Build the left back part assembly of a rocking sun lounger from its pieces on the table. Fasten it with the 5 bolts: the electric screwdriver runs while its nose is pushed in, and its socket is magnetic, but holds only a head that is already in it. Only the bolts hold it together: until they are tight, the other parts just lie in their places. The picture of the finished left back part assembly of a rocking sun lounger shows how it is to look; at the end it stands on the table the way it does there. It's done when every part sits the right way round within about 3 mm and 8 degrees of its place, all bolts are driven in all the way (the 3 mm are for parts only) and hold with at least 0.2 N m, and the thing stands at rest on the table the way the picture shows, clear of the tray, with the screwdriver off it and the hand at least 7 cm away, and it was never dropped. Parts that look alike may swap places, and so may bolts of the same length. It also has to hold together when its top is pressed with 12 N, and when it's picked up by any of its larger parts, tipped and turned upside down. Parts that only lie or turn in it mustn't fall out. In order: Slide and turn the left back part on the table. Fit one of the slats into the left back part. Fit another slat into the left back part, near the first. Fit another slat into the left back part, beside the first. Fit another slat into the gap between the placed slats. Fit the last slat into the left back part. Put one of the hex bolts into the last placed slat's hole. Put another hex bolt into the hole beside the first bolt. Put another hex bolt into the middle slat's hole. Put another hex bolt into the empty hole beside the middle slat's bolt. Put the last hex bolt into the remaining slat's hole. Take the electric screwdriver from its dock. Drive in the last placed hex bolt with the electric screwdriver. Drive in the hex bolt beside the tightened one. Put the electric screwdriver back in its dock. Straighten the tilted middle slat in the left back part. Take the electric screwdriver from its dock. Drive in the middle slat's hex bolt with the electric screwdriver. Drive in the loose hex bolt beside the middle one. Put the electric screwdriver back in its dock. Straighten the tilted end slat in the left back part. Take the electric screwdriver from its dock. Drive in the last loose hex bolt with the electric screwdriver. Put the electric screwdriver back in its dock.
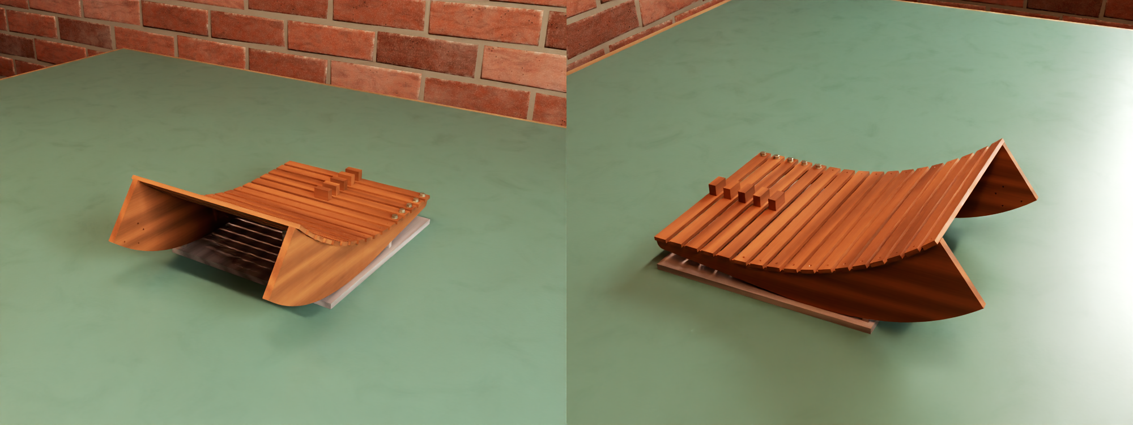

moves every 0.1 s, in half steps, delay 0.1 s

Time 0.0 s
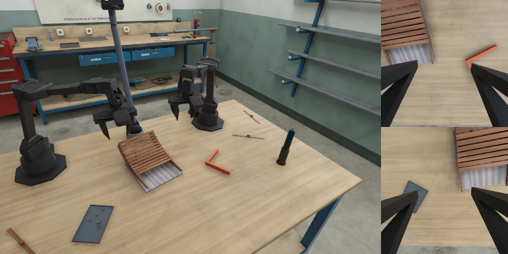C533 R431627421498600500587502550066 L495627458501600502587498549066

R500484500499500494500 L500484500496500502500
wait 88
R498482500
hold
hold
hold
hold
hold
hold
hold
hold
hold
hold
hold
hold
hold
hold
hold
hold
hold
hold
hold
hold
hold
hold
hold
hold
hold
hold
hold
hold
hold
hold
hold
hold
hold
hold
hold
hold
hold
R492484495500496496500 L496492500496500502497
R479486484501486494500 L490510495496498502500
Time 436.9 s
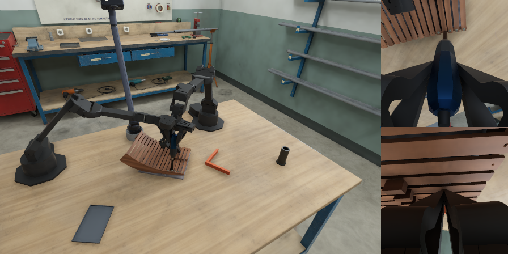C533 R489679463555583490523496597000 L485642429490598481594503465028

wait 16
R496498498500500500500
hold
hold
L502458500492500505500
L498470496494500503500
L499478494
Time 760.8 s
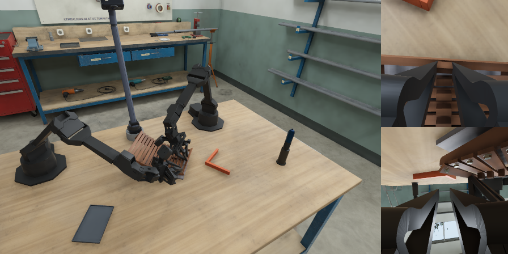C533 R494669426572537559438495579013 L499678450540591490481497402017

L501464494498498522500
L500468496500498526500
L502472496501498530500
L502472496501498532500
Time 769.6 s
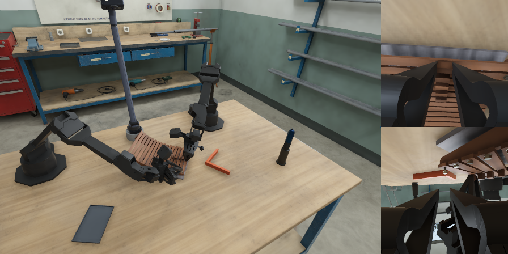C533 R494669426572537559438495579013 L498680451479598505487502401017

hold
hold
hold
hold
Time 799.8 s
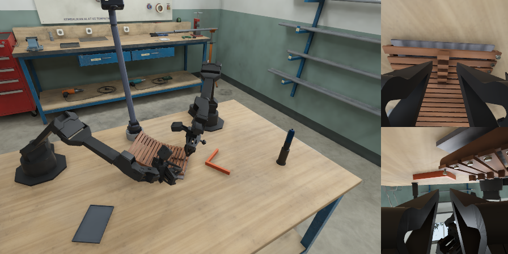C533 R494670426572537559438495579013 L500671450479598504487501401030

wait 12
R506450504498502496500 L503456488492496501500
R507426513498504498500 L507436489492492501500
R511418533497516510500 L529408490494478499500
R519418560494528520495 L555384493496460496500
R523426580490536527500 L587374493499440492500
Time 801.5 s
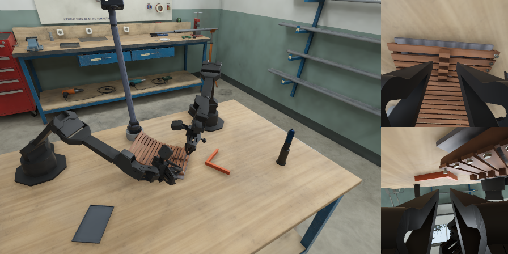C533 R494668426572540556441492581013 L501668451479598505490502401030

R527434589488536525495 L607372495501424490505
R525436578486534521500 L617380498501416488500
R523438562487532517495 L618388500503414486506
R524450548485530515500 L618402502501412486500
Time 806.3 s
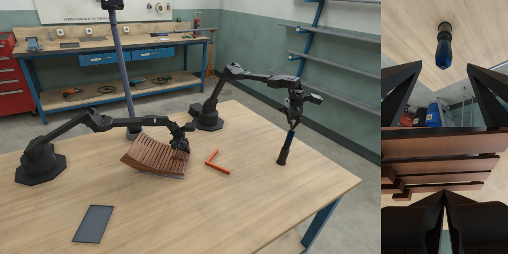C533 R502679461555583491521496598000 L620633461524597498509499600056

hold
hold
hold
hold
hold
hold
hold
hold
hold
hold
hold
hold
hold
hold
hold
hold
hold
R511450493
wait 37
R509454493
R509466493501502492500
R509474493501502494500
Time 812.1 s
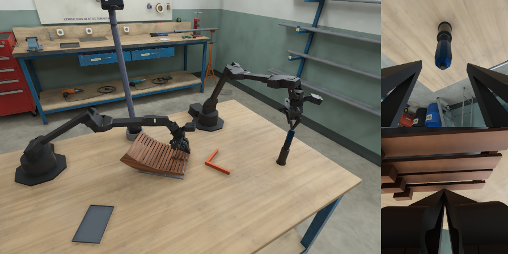C533 R502679461555583491522496598000 L620633462524597499509499600056

R507474493
hold
R507476491
R507478491500502496500
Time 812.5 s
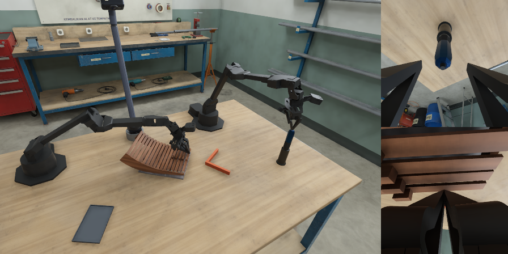C533 R502679461555583491522496598000 L620633462524597499509499600056

R505482490
R503486490500502498500
R503488492
R501490492
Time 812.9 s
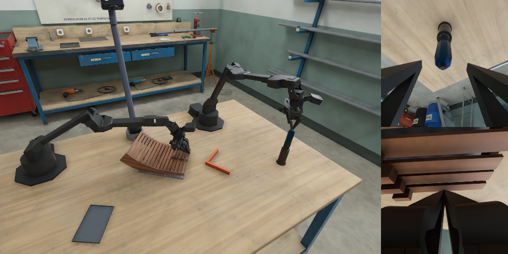C533 R502679461555583491522496598000 L620633462524597499509499600056

R501492492500502500500
R499494492
hold
R501492492
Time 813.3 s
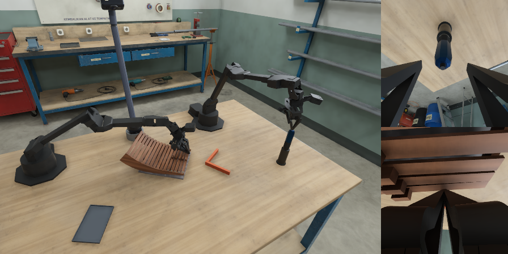C533 R502680461555583490522497597000 L620633462524597499509499600056

hold
hold
hold
hold
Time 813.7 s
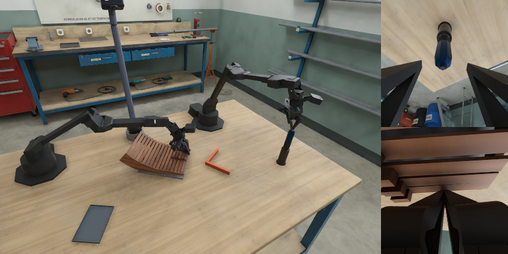C533 R502680461554583490522497597000 L620633462524597499509499600056

hold
hold
hold
hold
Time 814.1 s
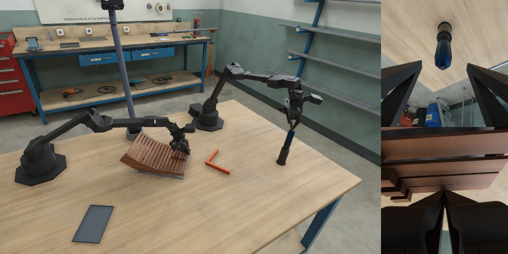C533 R502680460554583490522497597000 L620633462524597499509499600056

hold
hold
hold
hold
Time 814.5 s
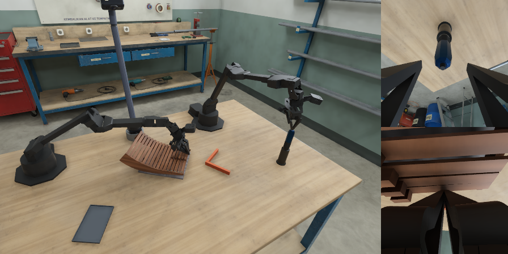C533 R502680460554583490522497597000 L620633462524597499509499600056

hold
hold
hold
hold
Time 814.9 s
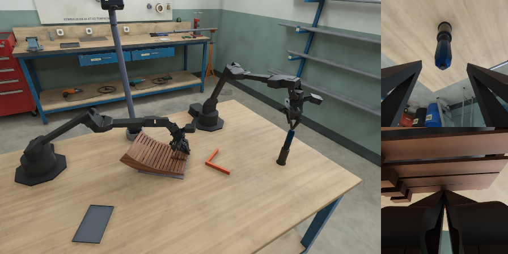C533 R502680460554583490522497597000 L620633462524597499509499600056

hold
hold
hold
hold
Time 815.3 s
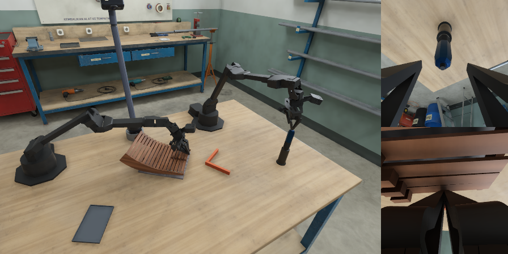C533 R502680460554583490522497597000 L620633462524597499509499600056

hold
hold
hold
hold
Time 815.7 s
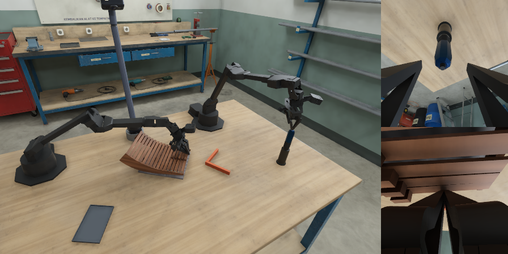C533 R502680460554583490522497597000 L620633462524597499509499600056

hold
hold
hold
hold
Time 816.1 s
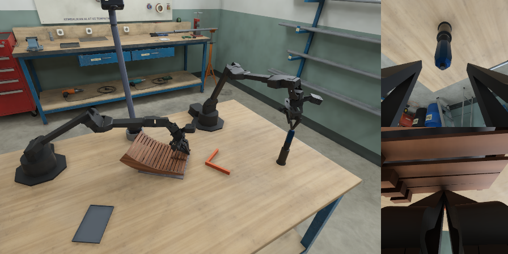C533 R502680460554583490522497597000 L620633462524597499509499600056

hold
hold
hold
hold
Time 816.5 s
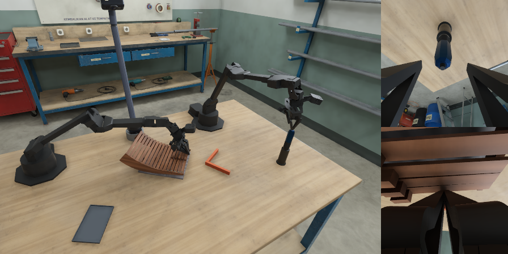C533 R502680460554583490522497597000 L620633462524597499509499600056

hold
hold
hold
hold
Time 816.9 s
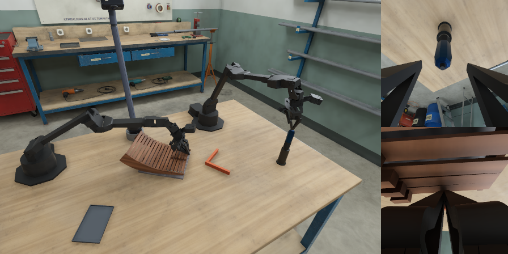C533 R502680460554583490522497597000 L620633462524597499509499600056

hold
hold
hold
hold
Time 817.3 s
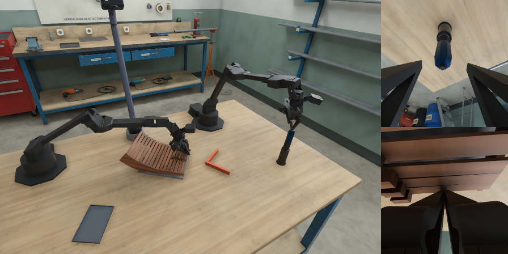C533 R502680460554583490522497597000 L620633462524597499509499600056

hold
hold
hold
hold
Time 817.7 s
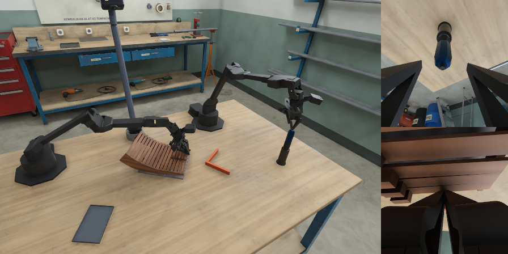C533 R502680460554583490522497597000 L620633462524597499509499600056

hold
hold
hold
hold
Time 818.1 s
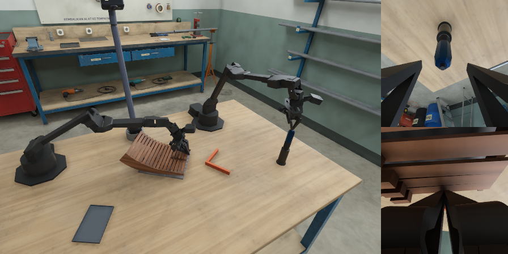C533 R502680460554584490522497597000 L620633462524597499509499600056

hold
hold
hold
hold
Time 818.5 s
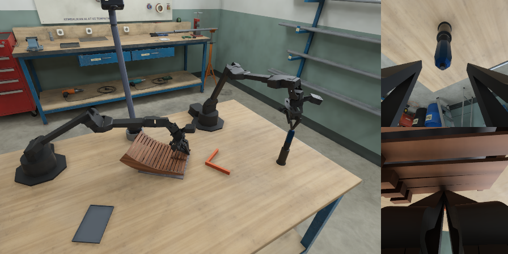C533 R502680460554584490522497597000 L620633462524597499509499600056

hold
hold
hold
hold
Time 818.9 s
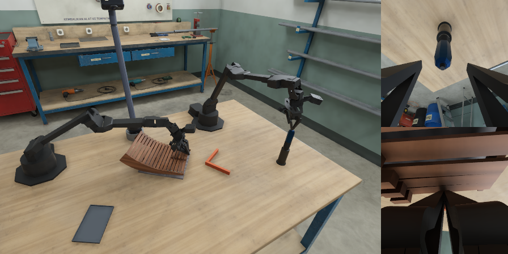C533 R502680460554584490522497597000 L620633462524597499509499600056

hold
hold
hold
R506474495501502494500
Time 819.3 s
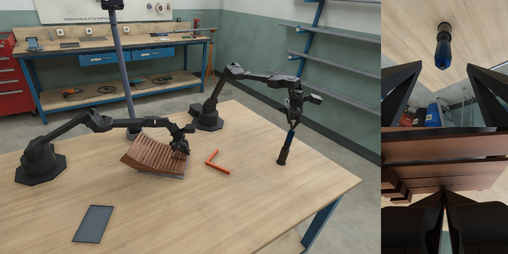C533 R502680460554584490522497597000 L620633462524597499509499600056

R509468493
R511464491
R511462493501500494500
R513460493
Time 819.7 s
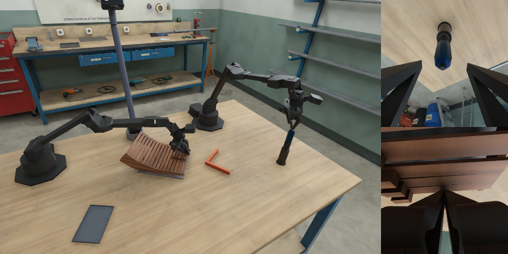C533 R502680460554584490523497597000 L620633462524597499509499600056

R513454493
R512432495501500488500
R512408497501500486500
R510396501
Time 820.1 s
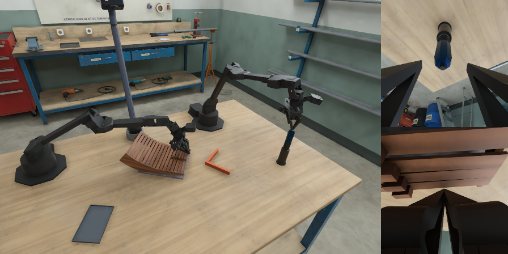C533 R502679460554584490522497597000 L620633462524597499509499600056

R510386503
R510392505503498484500
hold
hold
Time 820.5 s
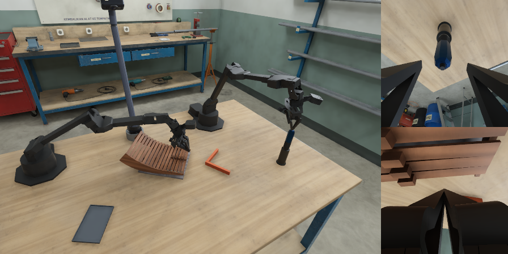C533 R502673460555583491522496597000 L620633462524597499509499600056

hold
hold
hold
hold
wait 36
